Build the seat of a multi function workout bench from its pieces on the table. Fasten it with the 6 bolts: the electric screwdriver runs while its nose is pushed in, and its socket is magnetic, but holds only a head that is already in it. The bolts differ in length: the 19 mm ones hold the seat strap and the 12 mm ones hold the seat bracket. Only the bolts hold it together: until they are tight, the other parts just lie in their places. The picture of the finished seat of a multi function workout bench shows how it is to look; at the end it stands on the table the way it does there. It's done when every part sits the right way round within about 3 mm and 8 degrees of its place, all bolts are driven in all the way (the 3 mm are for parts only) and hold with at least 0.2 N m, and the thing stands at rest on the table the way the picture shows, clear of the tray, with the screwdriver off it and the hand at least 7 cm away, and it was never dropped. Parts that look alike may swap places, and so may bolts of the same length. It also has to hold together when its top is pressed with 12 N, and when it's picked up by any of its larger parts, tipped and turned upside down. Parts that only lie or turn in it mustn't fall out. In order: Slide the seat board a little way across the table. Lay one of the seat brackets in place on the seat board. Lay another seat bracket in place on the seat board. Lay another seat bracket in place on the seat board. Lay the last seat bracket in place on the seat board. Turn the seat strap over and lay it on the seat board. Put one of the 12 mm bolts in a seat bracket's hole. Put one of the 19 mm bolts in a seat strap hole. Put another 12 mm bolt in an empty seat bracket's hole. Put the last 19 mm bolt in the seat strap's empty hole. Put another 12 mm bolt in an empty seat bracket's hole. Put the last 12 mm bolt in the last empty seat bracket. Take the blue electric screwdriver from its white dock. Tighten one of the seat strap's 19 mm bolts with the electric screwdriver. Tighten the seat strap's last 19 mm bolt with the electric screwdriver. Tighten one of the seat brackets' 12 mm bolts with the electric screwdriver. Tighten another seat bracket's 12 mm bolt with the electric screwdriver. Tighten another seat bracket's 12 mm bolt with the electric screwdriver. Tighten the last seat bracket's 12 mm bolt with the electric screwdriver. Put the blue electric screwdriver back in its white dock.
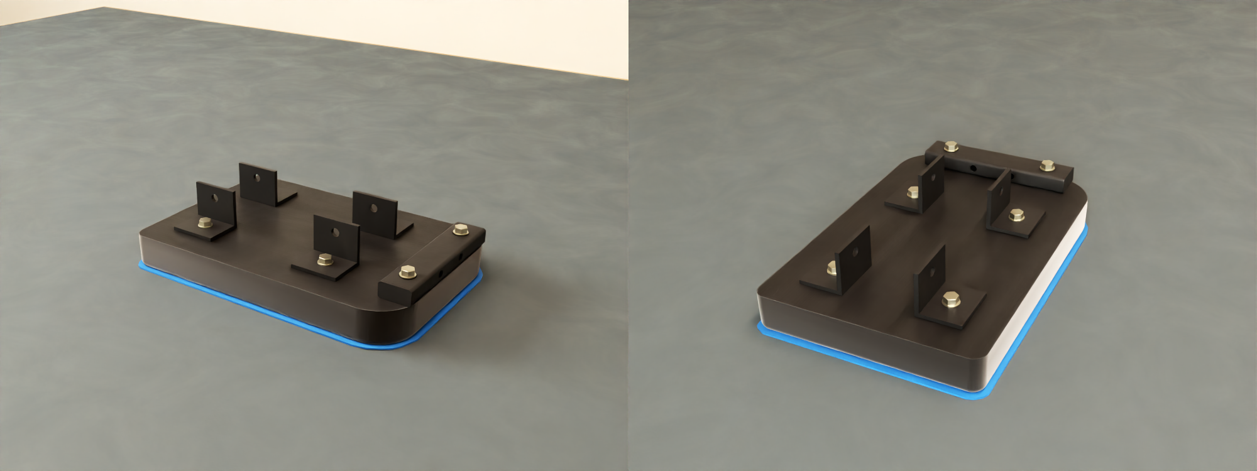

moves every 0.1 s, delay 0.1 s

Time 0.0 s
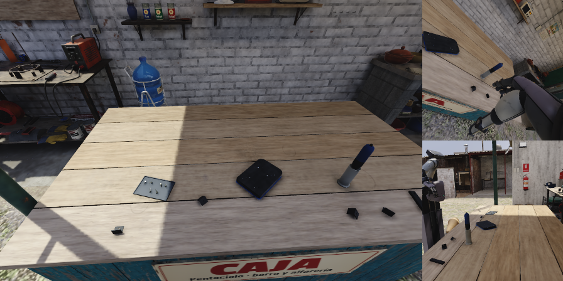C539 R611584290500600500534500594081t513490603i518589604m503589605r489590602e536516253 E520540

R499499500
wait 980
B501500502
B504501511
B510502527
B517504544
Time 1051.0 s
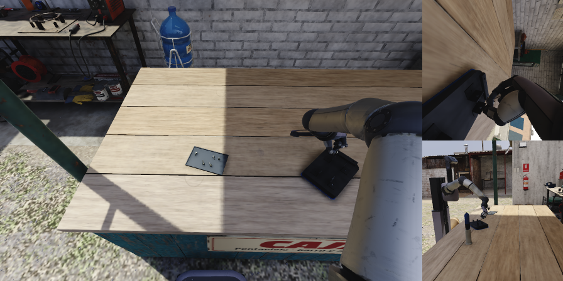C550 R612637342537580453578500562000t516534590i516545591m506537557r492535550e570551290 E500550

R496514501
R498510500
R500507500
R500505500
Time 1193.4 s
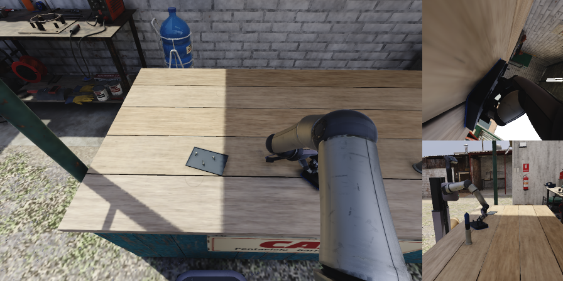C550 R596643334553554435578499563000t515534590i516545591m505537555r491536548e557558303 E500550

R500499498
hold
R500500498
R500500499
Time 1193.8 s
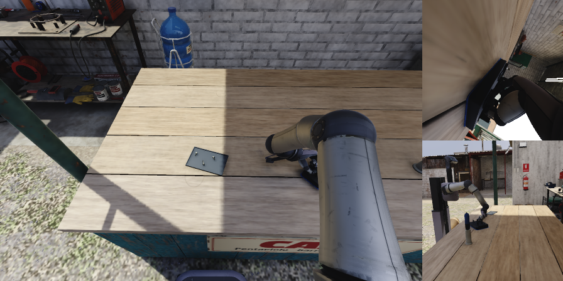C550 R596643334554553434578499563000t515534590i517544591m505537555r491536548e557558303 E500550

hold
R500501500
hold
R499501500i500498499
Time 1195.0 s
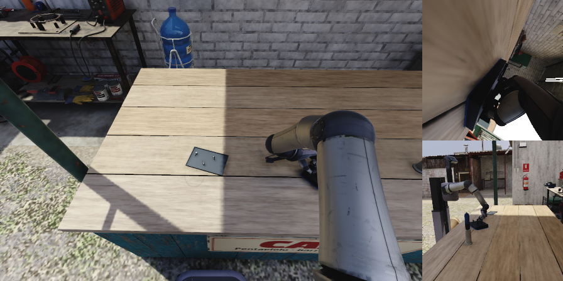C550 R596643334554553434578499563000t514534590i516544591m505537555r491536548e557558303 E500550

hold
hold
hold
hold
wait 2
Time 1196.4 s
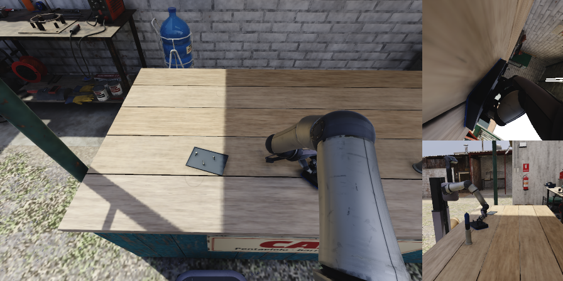C550 R596643334554553434578499563000t514534590i516544591m505537555r491536548e557558303 E500550

hold
hold
hold
hold
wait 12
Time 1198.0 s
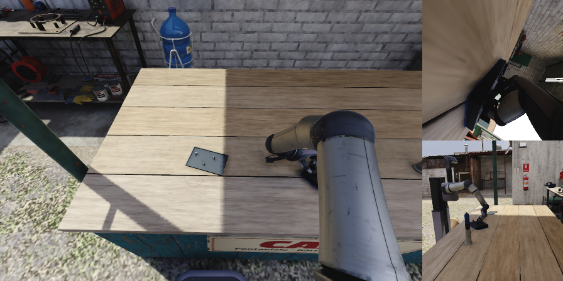C550 R596643334554553434578499563000t514534590i516544591m505537555r491536548e557558303 E500550

hold
hold
hold
Ri500498500
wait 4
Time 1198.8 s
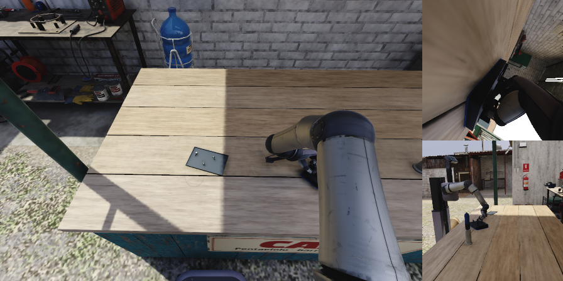C550 R596643334554553434578499563000t514534590i516544591m505537555r491536548e557558303 E500550

Rt502504497
hold
hold
hold
hold
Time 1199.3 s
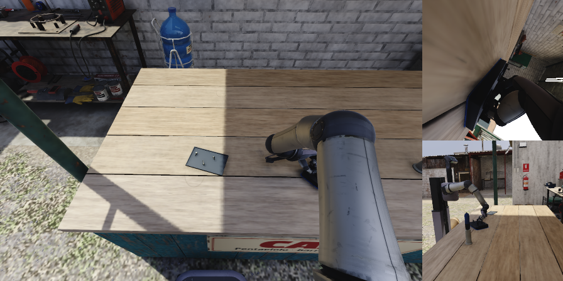C550 R596643334554553434578499563000t514534590i516544591m505537555r491536548e557558303 E500550

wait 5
Rt502504498i500499500
R499500500t502503498r500500501
Ri499500500m500500501
R498500500501500501500t501502499m500500502r500499502
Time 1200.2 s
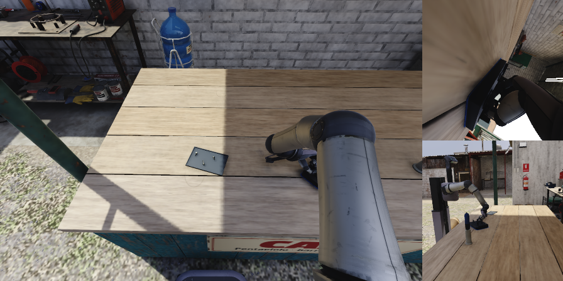C550 R596643334554553434578499563000t514534590i516544591m505537555r491535549e557558303 E500550

R498500501
Rm500500502
R498500501501500501500t501501499i500499500m500500501
Rt500501500i500499500m500500499
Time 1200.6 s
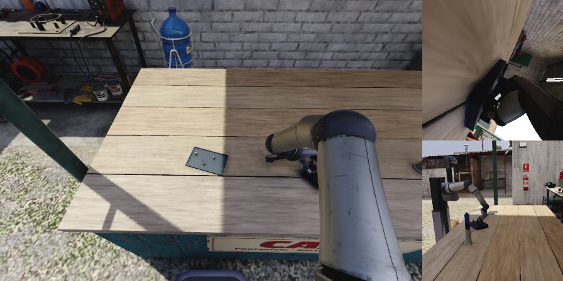C550 R596643335553554435578500563000t514534590i516545591m505537557r491535550e557558303 E500550

Rt500499500i500501500r500500499
Rt500497500i500503500
Rt500495500i499504500
Rt500493501i499506500m500500501r500500501
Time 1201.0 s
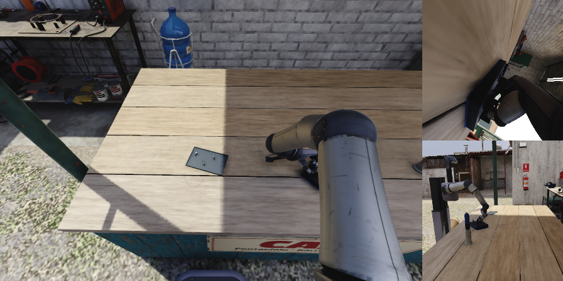C550 R596643335553555435578500563000t514532590i516546591m505537556r491535549e557558303 E500550

Rt500491500i498510500m500500502r500500503
Rt501491500i499510500m500501503r500499504
Rt501492501i499508501m500500505r500499504
Rr500500503
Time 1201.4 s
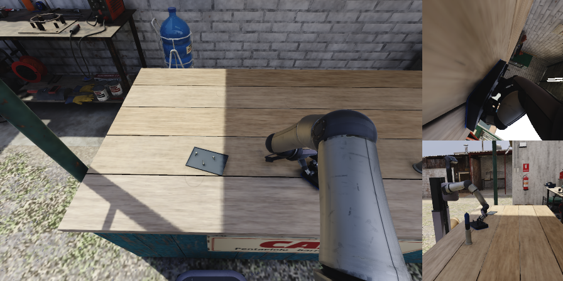C550 R596643335553555435578500563012t514523590i514557591m505537559r491534553e557558303 E500550

R499498500501500501500t501498500i500501500m500499503
R498493501504500503500t501501500i500498500m500499500r500501500
R498486502508500506500t500502500i500497500m500500499r500500499
R498481502511500508500t500502500m500500498r500500498
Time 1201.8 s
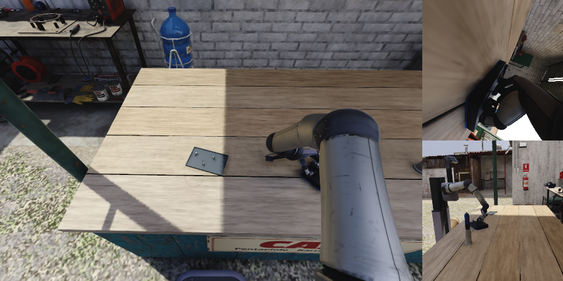C550 R595642335551558437578500563012t514522590i514557591m505536561r491534554e558555302 E500550

R498481502512500509500
R498486501509500507500t500501500m500500499
hold
Rt500501500
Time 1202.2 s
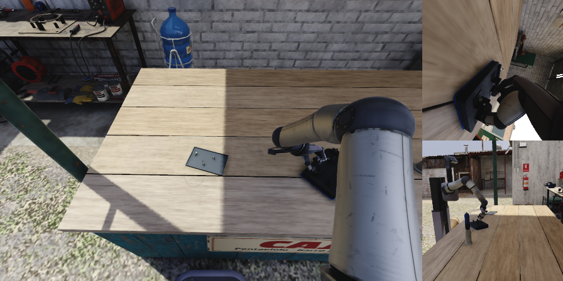C550 R595638336546569444578500563010t514524590i514556591m505537560r491534553e561548299 E500550

Ri500499500
Rt500501500
Rt500500501m500500503r500500503
hold
hold
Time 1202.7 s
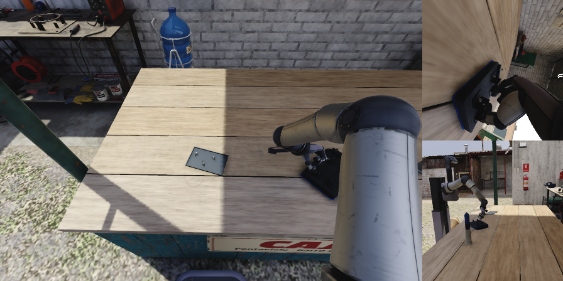C550 R595638336546569444578500563009t514524591i514555591m505537562r491534555e561547298 E500550

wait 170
R493499500501500501500
R482500500503501502500
R466501502506502504500e493497500
R453502504509503506500
